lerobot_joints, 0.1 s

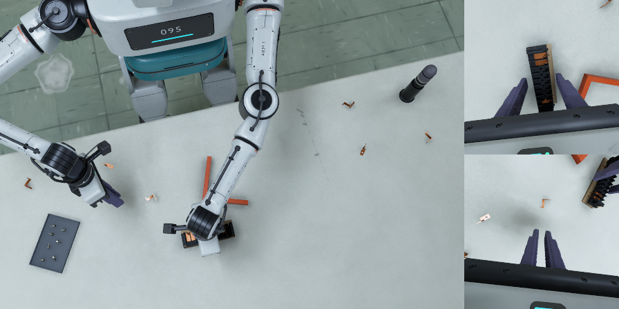R joints 73 67 -75 120 81 -75 123, 443 -241 89, 22 22 -95, 91 30 28, 14. L joints 81 -11 -86 30 81 -85 -49, 585 -20 30, 0 0 -100, -100 0 0, 64. Torso joints 297. Base. Camera 727 7 1278, -27 7 -96, 22 97 1
{"right_j1.pos": 72.7, "right_j2.pos": 67.1, "right_j3.pos": -74.9, "right_j4.pos": 119.5, "right_j5.pos": 81.5, "right_j6.pos": -74.7, "right_j7.pos": 122.6, "right_grip.pos": 11, "left_j1.pos": 81.1, "left_j2.pos": -11.0, "left_j3.pos": -86.2, "left_j4.pos": 30.3, "left_j5.pos": 80.8, "left_j6.pos": -85.3, "left_j7.pos": -48.6, "left_grip.pos": 50, "t1.pos": 296.8, "forward.pos": 0.0, "left.pos": 0.0, "turn_left.pos": 0.0}

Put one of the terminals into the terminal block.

{"right_j1.pos": 73.6, "right_j2.pos": 61.4, "right_j3.pos": -75.8, "right_j4.pos": 116.5, "right_j5.pos": 81.5, "right_j6.pos": -78.7, "right_j7.pos": 107.4, "right_grip.pos": 11, "left_j1.pos": 81.1, "left_j2.pos": -11.0, "left_j3.pos": -86.2, "left_j4.pos": 30.3, "left_j5.pos": 80.8, "left_j6.pos": -85.3, "left_j7.pos": -48.7, "left_grip.pos": 50, "t1.pos": 296.8, "forward.pos": -0.2, "left.pos": 0.0, "turn_left.pos": 0.0}
